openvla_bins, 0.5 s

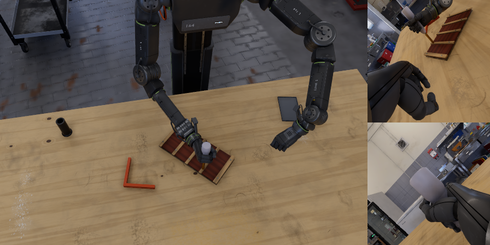R 134 133 1146, 93 26 -24, -36 70 -61, 0, tips 30 55 85, 17 30 59, 5 29 59, -7 25 56, -18 25 54. L 391 95 1227, -1 55 84, 90 -36 24, 4, tips 15 -27 90, 15 -52 92, 5 -36 62, -9 -34 56, -18 -33 50. Base. Camera 1200, 1 -55 -84

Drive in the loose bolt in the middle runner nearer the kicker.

122 123 125 124 138 121 0 128 128 128 128 128 128 128 128 128 128 128 128 128 127 129 128 128 128 128 128 128 14 128 128 128 128 128 128 128 128 128 128 128 128 128 128 128 128 128 128
